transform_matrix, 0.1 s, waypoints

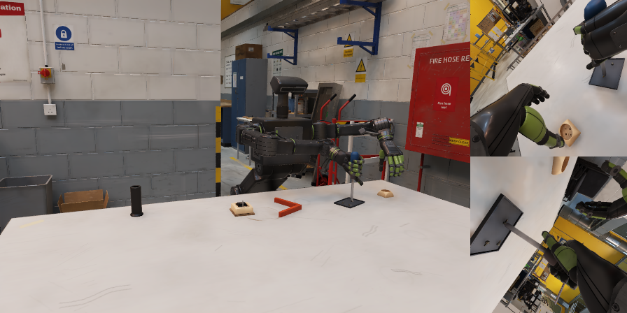R 559 58 132, 86 -44 -26, 42 90 -16, 0, tips 67 95 79, 21 36 82, 5 29 70, -11 26 65, -27 39 74. L 501 276 120, 0 1 -100, -97 26 0, 85, tips 15 3 125, 21 -97 125, 4 -97 125, -12 -98 122, -28 -97 106. Base. Camera 1661 -869 468, -92 34 -19, 34 94 1
right matrix: -0.300 0.416 0.859 0.559 -0.027 0.896 -0.443 0.058 -0.953 -0.157 -0.258 0.132; gripper: 0.000; thumb: 0.067 0.095 0.079; index: 0.021 0.036 0.082; middle: 0.005 0.029 0.070; ring: -0.011 0.026 0.065; little: -0.027 0.039 0.074
left matrix: -0.260 -0.966 0.004 0.501 -0.966 0.260 0.006 0.276 -0.007 -0.002 -1.000 0.120; gripper: 0.085; thumb: 0.015 0.003 0.125; index: 0.021 -0.097 0.125; middle: 0.004 -0.097 0.125; ring: -0.012 -0.098 0.122; little: -0.028 -0.097 0.106
base: 0.000 0.000 0.000

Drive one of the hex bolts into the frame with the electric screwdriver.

right matrix: -0.308 0.414 0.857 0.560 -0.029 0.896 -0.443 0.058 -0.951 -0.161 -0.264 0.130; thumb: 0.065 0.096 0.080; index: 0.021 0.036 0.077; middle: 0.006 0.031 0.065; ring: -0.011 0.029 0.061; little: -0.027 0.040 0.072
left matrix: -0.268 -0.964 0.004 0.501 -0.963 0.268 0.006 0.276 -0.006 -0.002 -1.000 0.120; gripper: 0.086; little: -0.028 -0.098 0.106
